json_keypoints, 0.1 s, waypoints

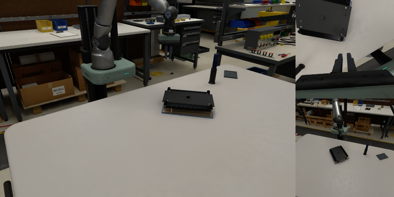R 433 219 250, 0 0 -100, -52 -86 0, 12. Base. Camera 1297 -552 576, -72 53 -46, 59 81 1
{"arm": {"points": [433.4, 219.3, 369.8, 441.3, 232.7, 249.7, 425.0, 205.7, 249.8]}, "base": [0.0, 0.0, 0.000]}

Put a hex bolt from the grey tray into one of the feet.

{"arm": {"points": [434.2, 219.3, 369.6, 442.4, 232.3, 249.6, 425.7, 205.4, 249.7]}, "base": [-0.1, 79.5, 0.000]}
